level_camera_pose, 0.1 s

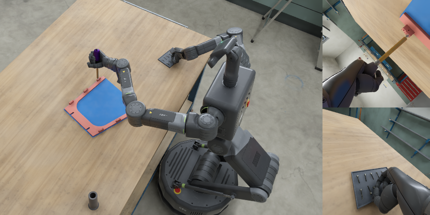R 267 1634 1553, -25 97 -1, -13 -3 99, 0, tips 18 40 104, 19 53 106, 6 45 63, -10 42 56, -22 42 51. L -229 1464 1330, -98 10 -18, 15 -20 -97, 0, tips 35 -62 103, 20 -35 71, 5 -34 71, -9 -29 68, -21 -28 67. Base. Camera 1631, 10 80 59, 99 -12 0
R567909638475597499487497599000t500500500i500500500m500500500r500500500l500500500 L443866583402510482515480403000t500500500i500500500m500500500r500500500l500500500 B500500500

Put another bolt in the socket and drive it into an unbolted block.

R567910638476597500487497599000t502516491i503487491r500501500 L443866583402511482515479403000t499497499i501491486m500490484r499487481l498489481
